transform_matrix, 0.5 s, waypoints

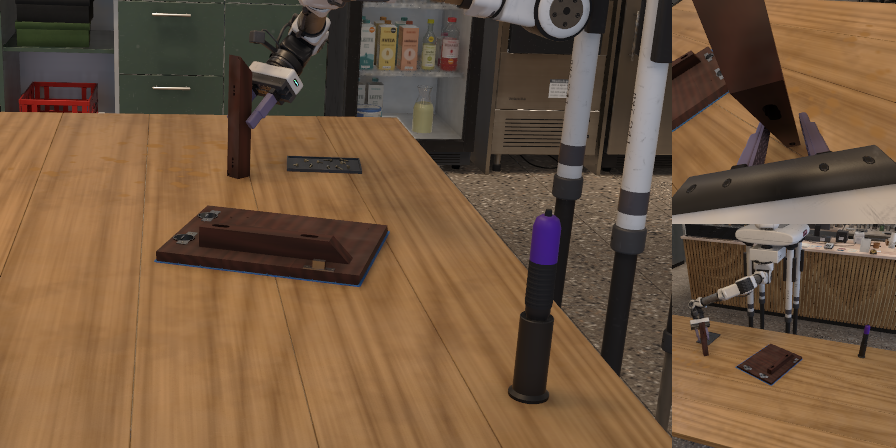R 753 -202 112, 58 50 -64, 65 -76 0, 42. Base. Camera 886 1872 591, -14 -94 -31, -99 14 5
matrix: 0.490 0.647 0.585 0.753 0.413 -0.763 0.497 -0.202 0.768 -0.002 -0.641 0.112; gripper: 0.042
base: 0.000 0.000 0.000

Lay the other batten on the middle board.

matrix: 0.493 0.642 0.587 0.757 0.411 -0.767 0.493 -0.198 0.767 -0.002 -0.642 0.106; gripper: 0.002
